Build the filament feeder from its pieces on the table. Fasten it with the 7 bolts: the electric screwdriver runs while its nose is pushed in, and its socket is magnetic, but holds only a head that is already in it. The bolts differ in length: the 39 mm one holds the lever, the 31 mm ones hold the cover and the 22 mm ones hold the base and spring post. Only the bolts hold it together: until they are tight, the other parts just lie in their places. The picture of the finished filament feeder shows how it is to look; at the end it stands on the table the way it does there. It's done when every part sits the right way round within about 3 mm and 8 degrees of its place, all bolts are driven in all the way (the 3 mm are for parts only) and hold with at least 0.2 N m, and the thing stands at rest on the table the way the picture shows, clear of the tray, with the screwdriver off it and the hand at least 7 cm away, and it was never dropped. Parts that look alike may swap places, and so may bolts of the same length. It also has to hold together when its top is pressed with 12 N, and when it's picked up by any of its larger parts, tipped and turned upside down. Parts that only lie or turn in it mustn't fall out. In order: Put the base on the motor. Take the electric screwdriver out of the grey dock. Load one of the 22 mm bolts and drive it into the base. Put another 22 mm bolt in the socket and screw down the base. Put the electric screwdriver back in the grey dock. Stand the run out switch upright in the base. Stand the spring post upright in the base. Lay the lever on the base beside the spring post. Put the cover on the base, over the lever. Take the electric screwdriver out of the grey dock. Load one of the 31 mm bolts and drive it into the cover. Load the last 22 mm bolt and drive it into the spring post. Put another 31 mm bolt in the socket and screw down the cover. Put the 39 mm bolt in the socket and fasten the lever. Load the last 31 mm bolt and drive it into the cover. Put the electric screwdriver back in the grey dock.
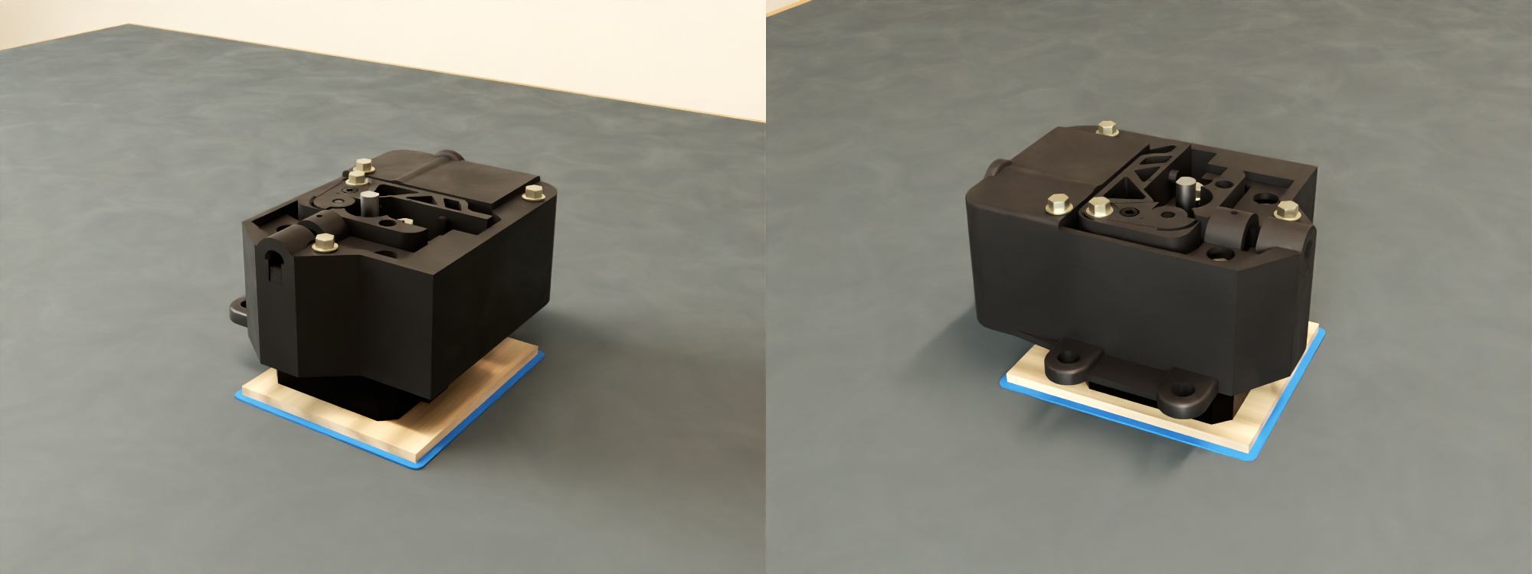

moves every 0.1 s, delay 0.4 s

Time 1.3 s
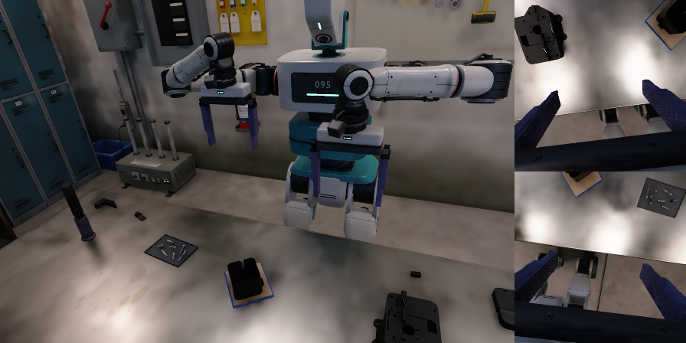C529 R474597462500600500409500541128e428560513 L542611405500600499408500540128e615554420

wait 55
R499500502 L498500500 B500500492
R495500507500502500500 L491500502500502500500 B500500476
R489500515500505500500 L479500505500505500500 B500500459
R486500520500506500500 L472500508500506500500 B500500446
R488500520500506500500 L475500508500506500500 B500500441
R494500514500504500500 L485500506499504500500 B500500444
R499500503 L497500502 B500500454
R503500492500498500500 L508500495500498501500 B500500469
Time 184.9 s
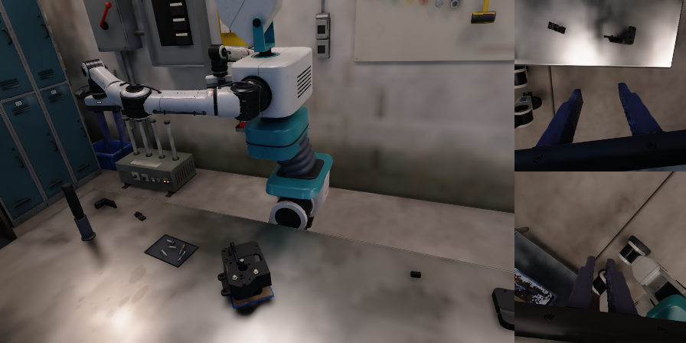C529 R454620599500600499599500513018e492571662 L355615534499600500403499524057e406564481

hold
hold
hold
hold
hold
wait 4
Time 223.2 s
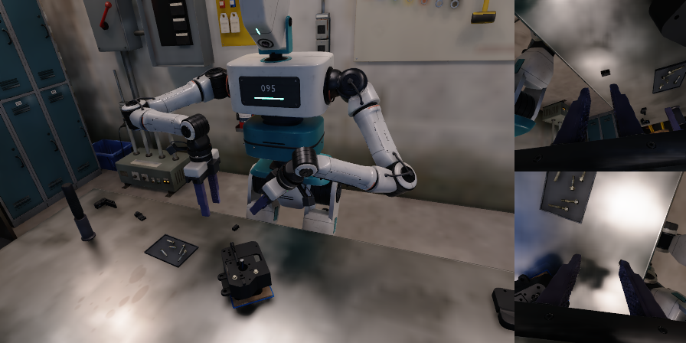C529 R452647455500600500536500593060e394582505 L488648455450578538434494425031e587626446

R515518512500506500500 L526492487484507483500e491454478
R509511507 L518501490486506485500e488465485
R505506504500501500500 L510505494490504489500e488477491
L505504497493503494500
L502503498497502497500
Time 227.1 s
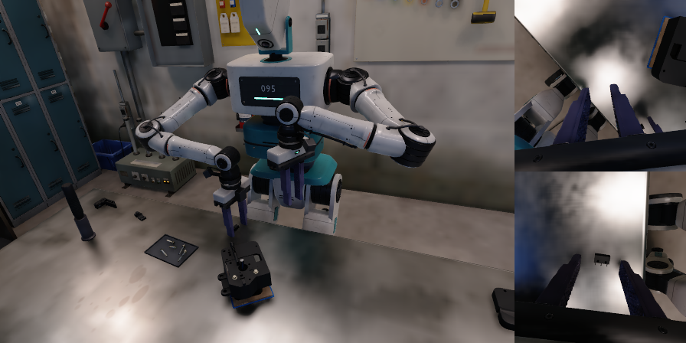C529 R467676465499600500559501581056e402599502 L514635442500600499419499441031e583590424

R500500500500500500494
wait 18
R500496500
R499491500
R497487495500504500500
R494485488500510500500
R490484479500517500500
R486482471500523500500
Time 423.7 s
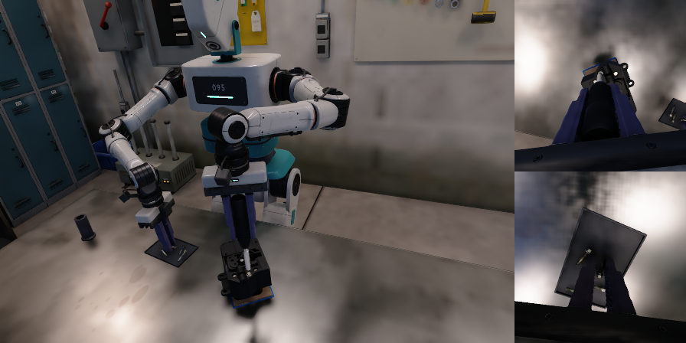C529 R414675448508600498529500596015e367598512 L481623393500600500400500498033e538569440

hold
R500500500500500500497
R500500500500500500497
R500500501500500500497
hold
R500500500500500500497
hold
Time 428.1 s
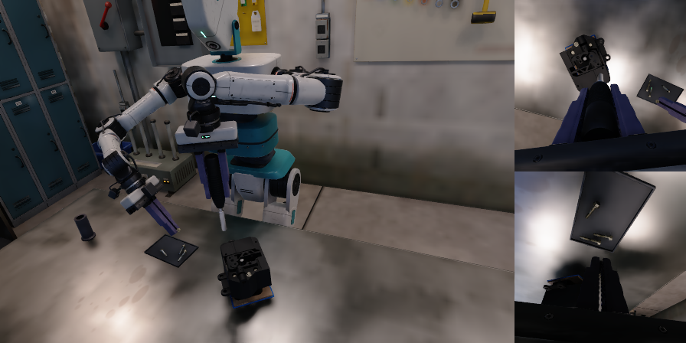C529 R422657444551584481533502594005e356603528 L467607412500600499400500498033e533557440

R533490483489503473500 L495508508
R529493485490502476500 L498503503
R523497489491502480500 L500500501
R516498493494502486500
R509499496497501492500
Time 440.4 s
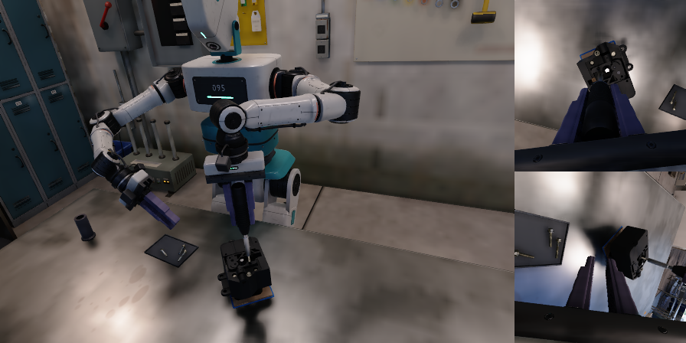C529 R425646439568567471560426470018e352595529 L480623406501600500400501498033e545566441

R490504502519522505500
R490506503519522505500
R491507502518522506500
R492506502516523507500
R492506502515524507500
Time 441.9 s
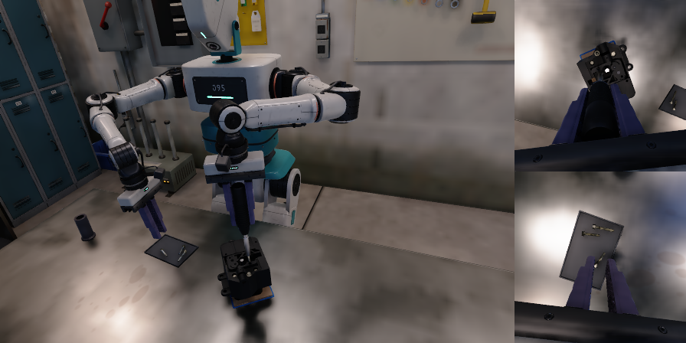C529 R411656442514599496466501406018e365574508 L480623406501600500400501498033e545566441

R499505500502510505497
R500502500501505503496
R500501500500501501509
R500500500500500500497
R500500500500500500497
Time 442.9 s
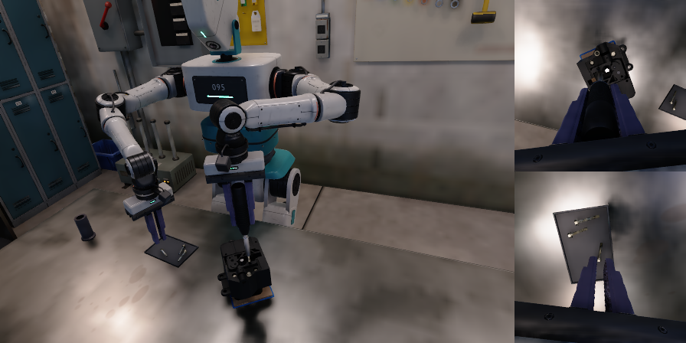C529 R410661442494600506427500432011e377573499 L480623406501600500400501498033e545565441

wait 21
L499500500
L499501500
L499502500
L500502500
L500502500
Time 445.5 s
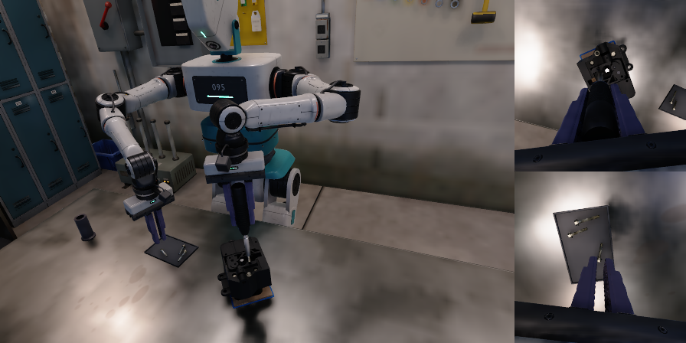C529 R410661442494600506427500432011e377573499 L480623406501600500400501498033e545565441

L500503500
L500504501
L500504501
L501503500
L500503500
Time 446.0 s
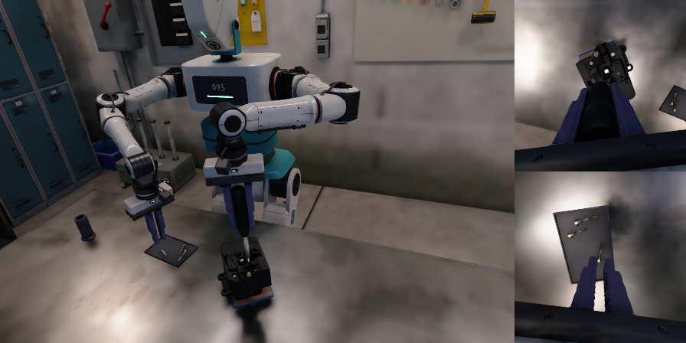C529 R410661442494600506427500432011e377573499 L480625405501600500400501498033e545566441

L500503500
L499502500
hold
hold
hold
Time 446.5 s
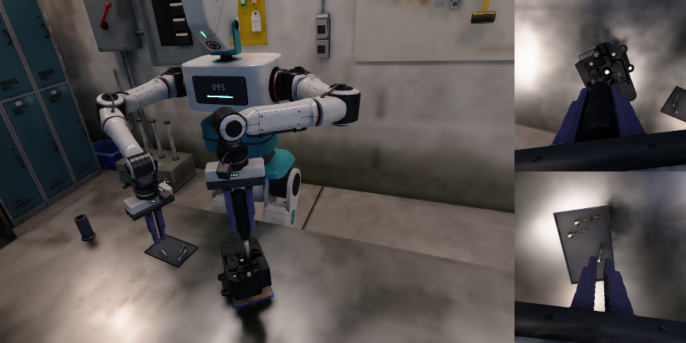C529 R410661442494600506427500432011e377573499 L480627406501600500400501498033e545567441

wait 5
L500501499
L500503499
L500505500
L500505500
R500500500 L500505499
L500506499
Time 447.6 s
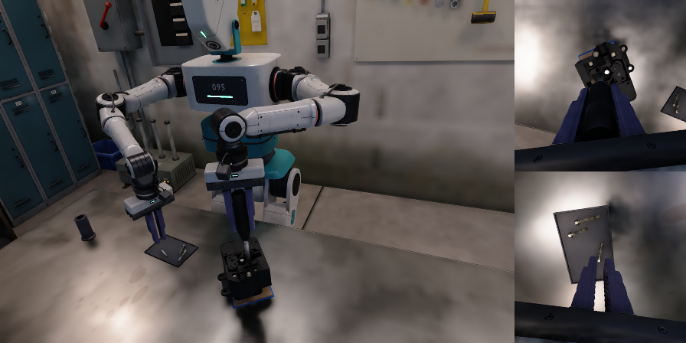C529 R410661442494600506427500432011e377573499 L480627406501600500400501498033e545567441

L500506500
L500506500
L500506499
L500506499
L500507500
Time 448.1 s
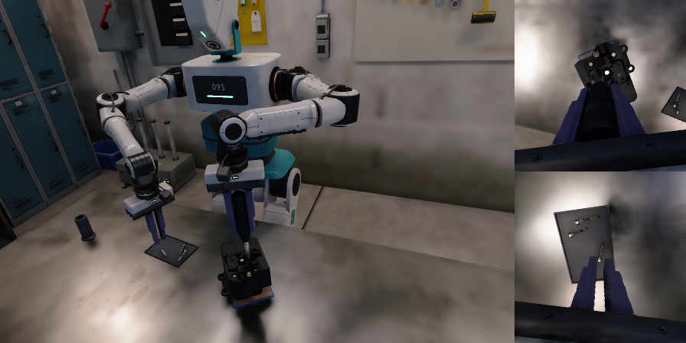C529 R410661443494600506427500432011e377573499 L480628406501600500400501498033e545568441

hold
hold
L500507499
hold
L500507499
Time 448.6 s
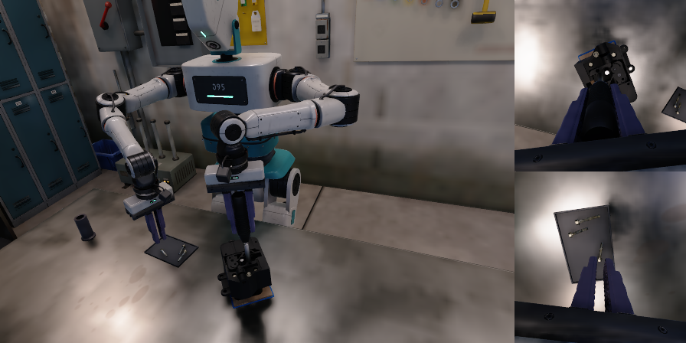C529 R410661443494600506427500432011e377573499 L480629406501600499400501498033e545568441

hold
L500507500
hold
hold
L500507499
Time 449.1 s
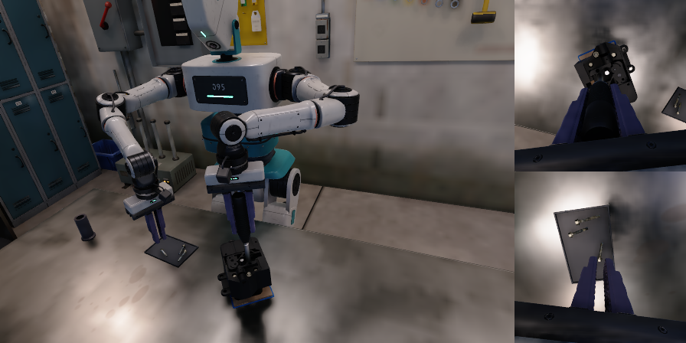C529 R410661443494600506427500432011e377573499 L480629406501600500400501498033e545568441

hold
L500507500
L500507500
hold
L500507499
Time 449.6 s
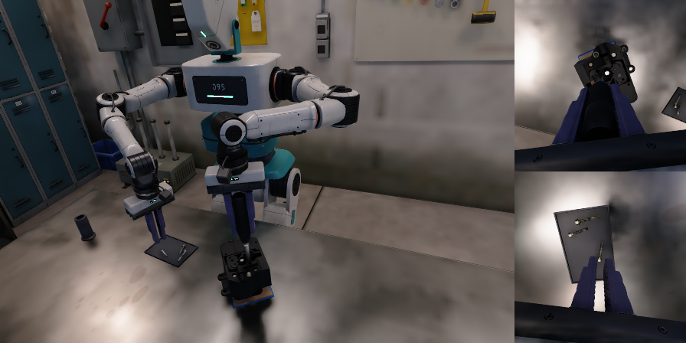C529 R410661443494600506427500432011e377573499 L480630406501600500400501498033e545568441

hold
L500507500
L500507500
hold
L500507499
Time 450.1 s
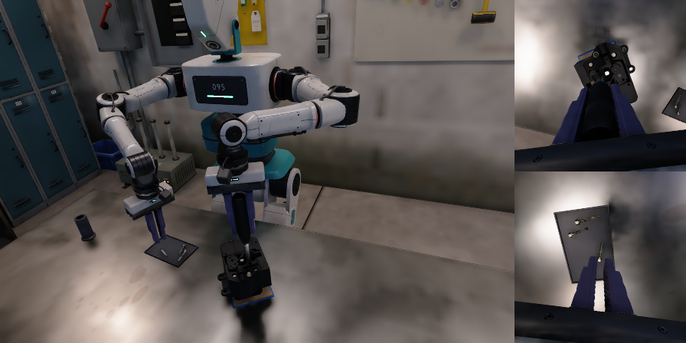C529 R410661443494600506427500432011e377573499 L480630406501600500400501498033e545568441

hold
L500508500
hold
hold
hold
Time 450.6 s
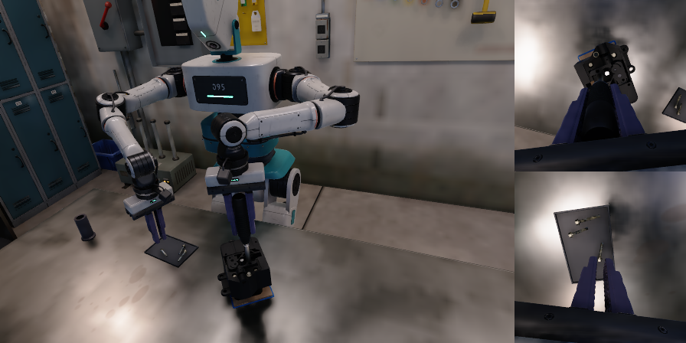C529 R410661443494600506427500432011e377573499 L480630406501600500400501498033e545569441

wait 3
Le499528500
Re499499501
L500507499
hold
hold
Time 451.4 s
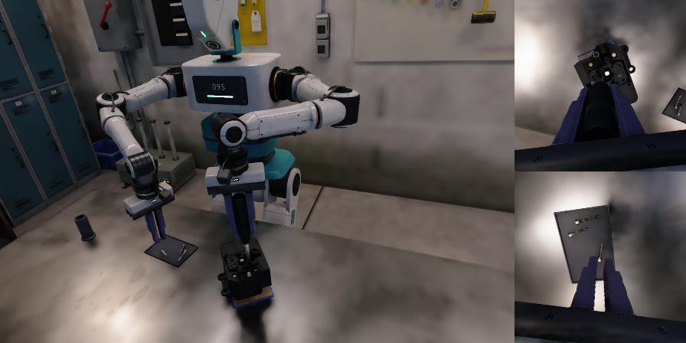C529 R410661443494600506427500432011e377573499 L480630406501600499400501498033e545569441

hold
hold
hold
hold
hold
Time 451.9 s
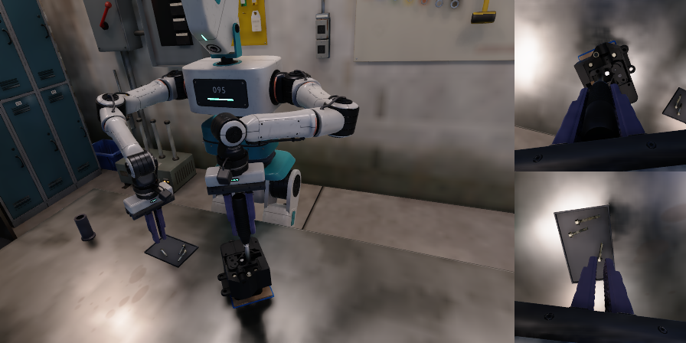C529 R410661443494600506427499432011e376573500 L480630406501600500400501498033e544575441

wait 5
R500505500 L500505499
R499510500500499499500 L500502499
R499518500 L500499499
R499524500500499499500 L500496500
R501524500 L500491500
R500519500 L500486500
R500513501 L500484500
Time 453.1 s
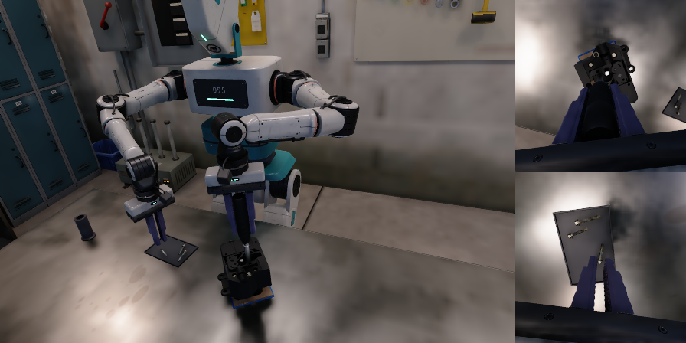C529 R409664443495600506428500431011e376574500 L480630405501600500400501498033e544575441

R500509500 L500489501
R500505500 L500494500
hold
hold
hold
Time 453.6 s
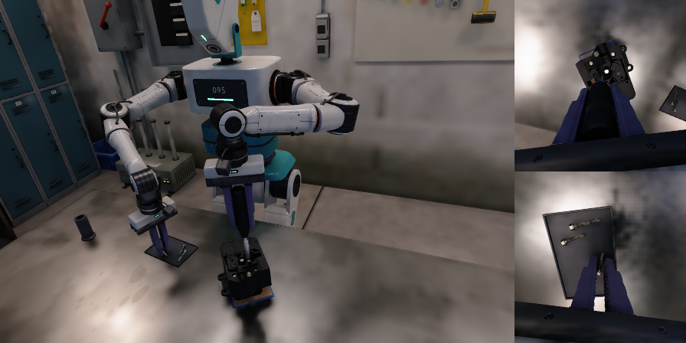C529 R410675443495600506428501430011e378580499 L480625406501600500400501498033e544573441

R500500500500500500497
hold
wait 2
R500500500500500500497
hold
hold
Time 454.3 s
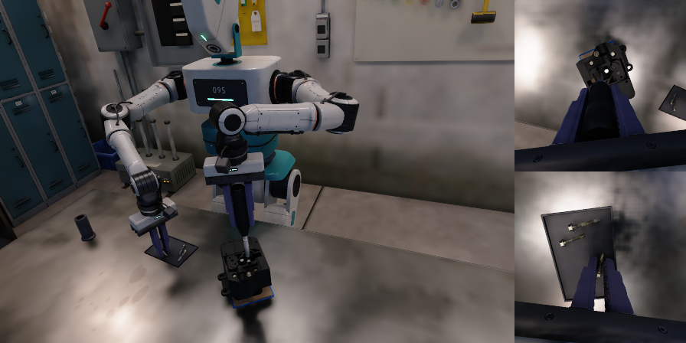C529 R410675443495600506428501430007e378581499 L480624405501600500400501498033e544572441

hold
hold
hold
hold
R500500500500500500509
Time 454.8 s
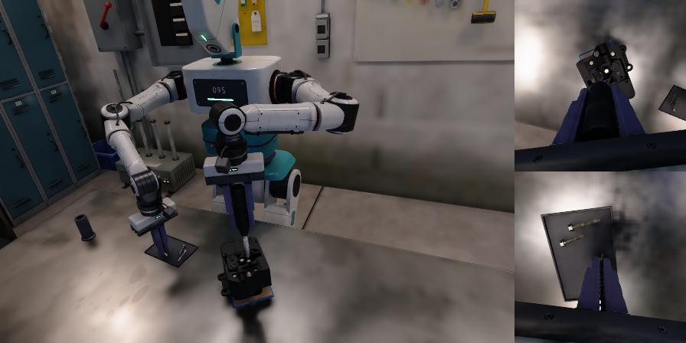C529 R410675443495600506428501430004e378581499 L480624405501600500400501498033e544572441

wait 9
R500498500
R500493500
R500488500499498500500
R500484500498492497500
R501483499497486494500
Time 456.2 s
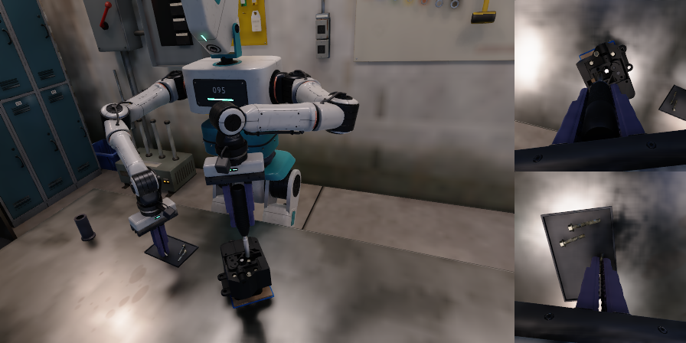C529 R410675443495600506428501430004e378581499 L480624405501600500400501498033e544572441

R502486499496481491500
R504489499495477489500
R505490499493475489500
R505490499492474490500
R506490498491474490500
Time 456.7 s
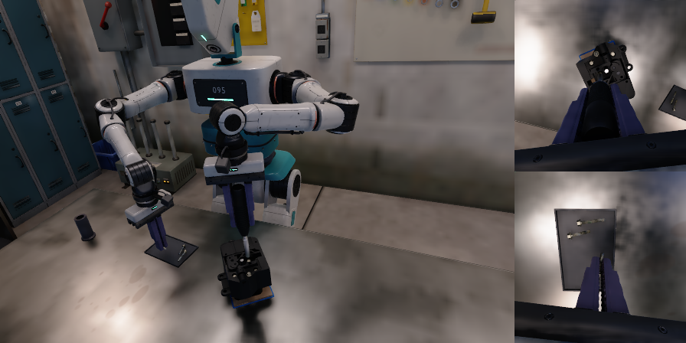C529 R410668442501600502440502420004e374578501 L480624405501600500400501498033e544572441

R508491498490475490500
R508491498488476491500
R509491498487476492500
R510491498486476492500
R510492498485476493500
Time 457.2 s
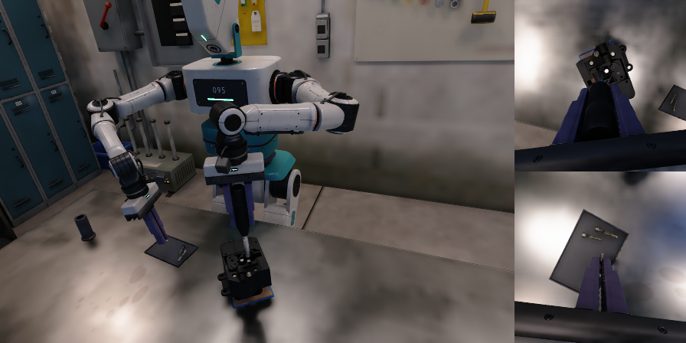C529 R412662442522597493485497401004e364579509 L480624405501600500400501498033e544572441

R510492497484477493500
R511492497484477494500
R512493498483478494500
R512493497481479495500
R512493497480479495500
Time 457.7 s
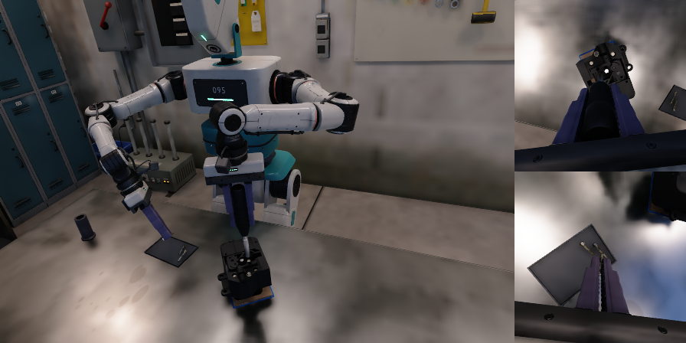C529 R418658440542589484528470409004e357584517 L480624405501600500400501498033e544572441

R513494497480480496500
R513494497479481496500
R513494497478481496500
R514494496477482497500
R514494496476484497500
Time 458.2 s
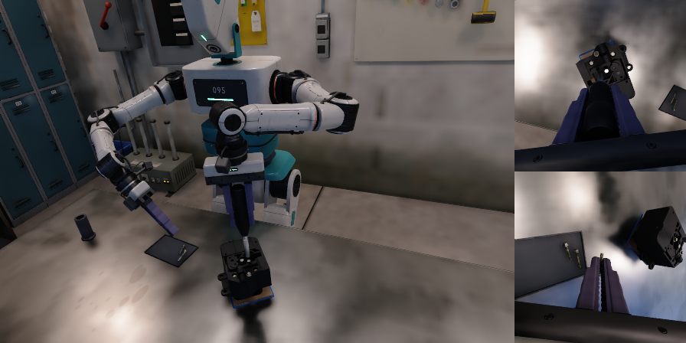C529 R424654439560576476555439442004e354592523 L480624406501600500400501498033e544572441

R515494496475485497500
R514495496475486498500 L499497501
R514495496475486499500 L498493503
R515495496474487499500 L495487506
R515496495473489499500 L489479511e493487499
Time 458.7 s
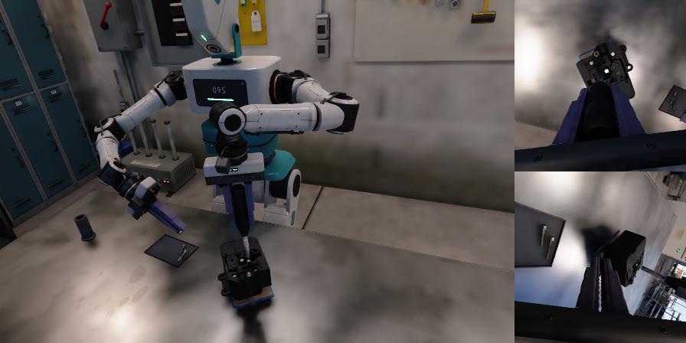C529 R432650437574559469561421494004e355602527 L480624405501600500400501498033e544572441

R513496495473490499500e513522504 L482474517e489479500
R513496495472491500500 L475474524e485474501
R513498495472492500500 L471477529501500500500e481477502
R513496495472493500500 L467480532
R514498496472495500500 L467488532e477481503
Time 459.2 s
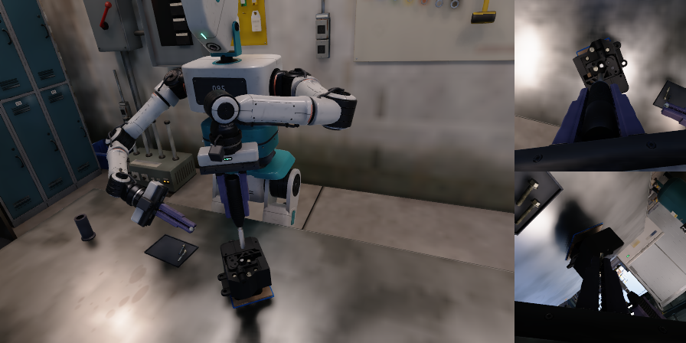C529 R440647434584539464553429546004e360613531 L476617409501600500400501498033e542569440

R513497495471496500500 L470496528
R512498495472497501500 L475504523
R511499495475498501500 L484509515
R509499496479499501500 L492508508
R506499498485500500500 L498504503
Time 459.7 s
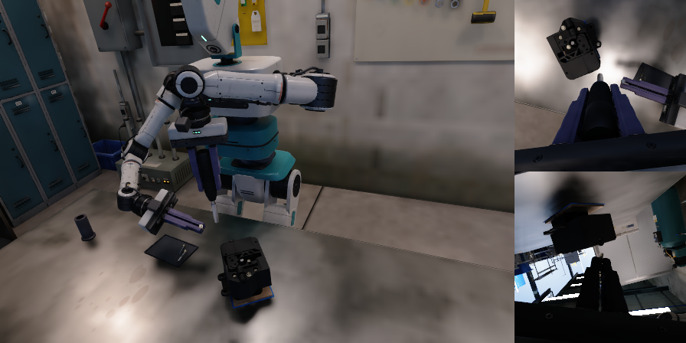C529 R448646432590517460543464582004e370627532 L459607425501600500400501498033e531557441

R503499499491500500500
hold
R501500500
hold
hold
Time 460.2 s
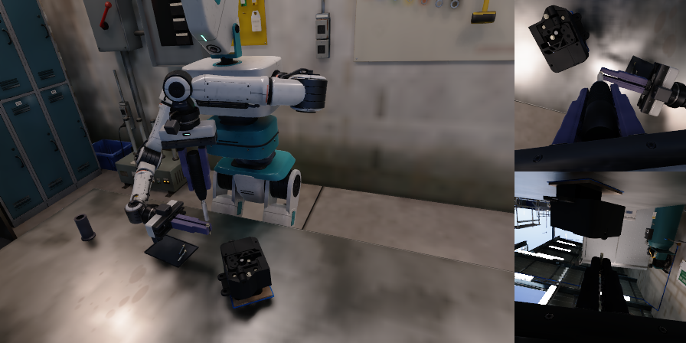C529 R452645430591501459541498591004e381635532 L452611430500600500400500498033e525557441

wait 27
L500501500
L500505501
L500508500
L500508500
R500499500 L501508500
L501507500
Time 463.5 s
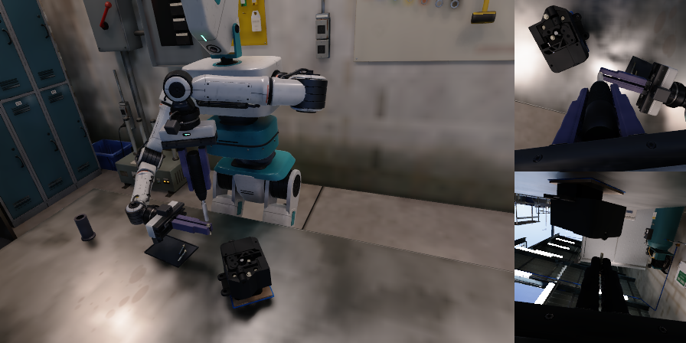C529 R453645430591500459541500591004e382635532 L452611430500600500400500498033e525557441

R500498500499500500500 L501506501
L500507501
L500506501
hold
L501503500
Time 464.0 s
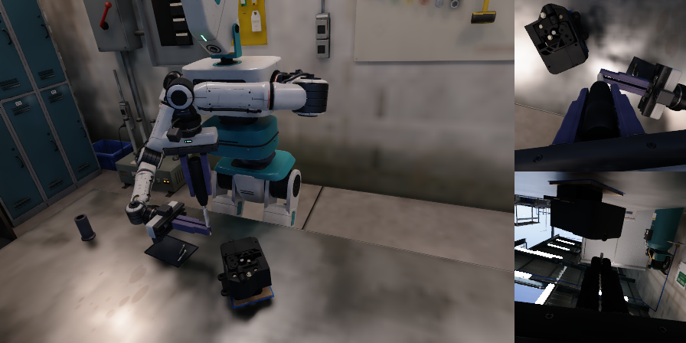C529 R453646430591501459541499591004e382635532 L452616430500600500400500498033e526559440

hold
hold
hold
R500498500 L500501500
R500498500500499499509 L500499500
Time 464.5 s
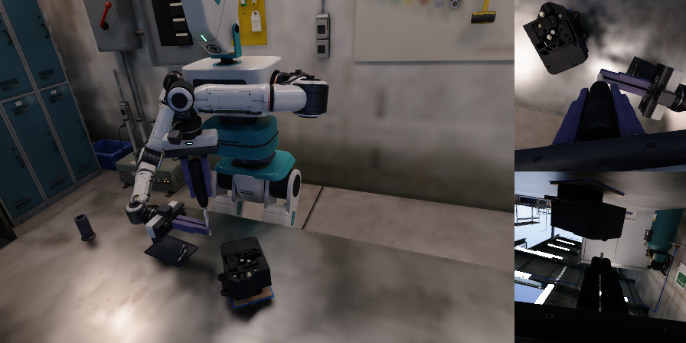C529 R452645430591501459541500591004e382635532 L452617430500600500400500498033e526560440

L501498500
hold
hold
hold
hold
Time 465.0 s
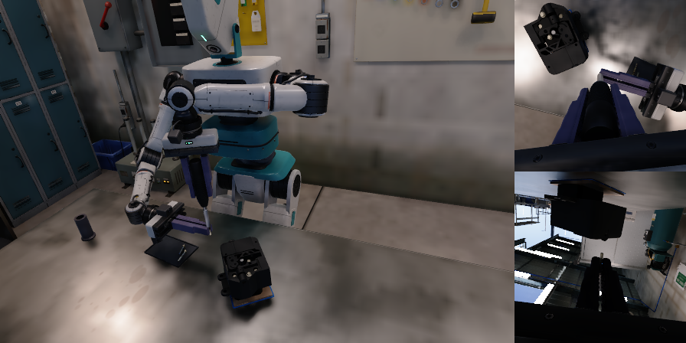C529 R452645430591501459541500591005e382635532 L453616430500600500400500498033e526560440

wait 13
R500499500499500500514
hold
hold
hold
hold
hold
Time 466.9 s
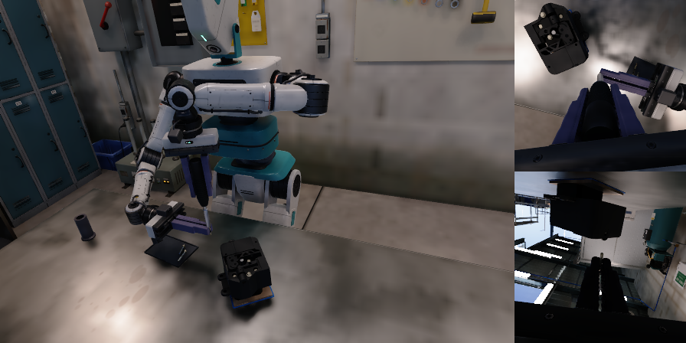C529 R453645430591501459541500591005e382635532 L453616430500600500400500498033e526560440

R500502501
hold
hold
hold
hold
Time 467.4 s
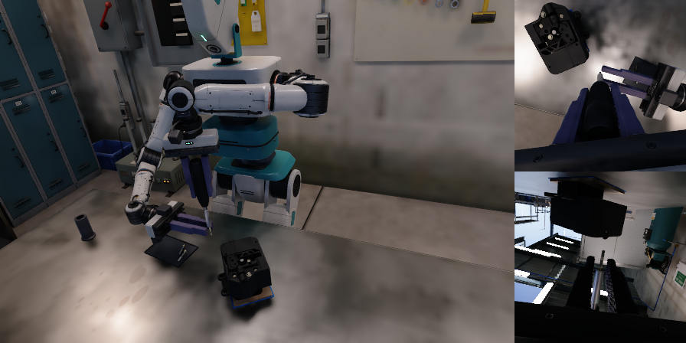C529 R453645430591500459541501591019e382635532 L453617430501600500400501498033e526560440

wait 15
R498500501 L502498500
R493500503 L506496498
R488500506500500501500 L514494496
R482499510499497503500 L526492493
R480499511497493508500 L537492491e535497502
R482499509495488515500 L544495489
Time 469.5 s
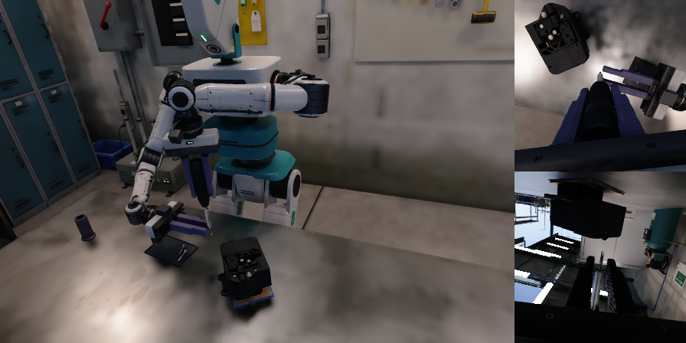C529 R452645430591500459541500591019e382635532 L453616430500600500400500498033e526560440

R485499507494484519500 L546500488
R486500506493483521500 L541508489
R486501505493483522500 L532512492
R486502503493482522500 L520511495
R486503502493482521500 L510508497
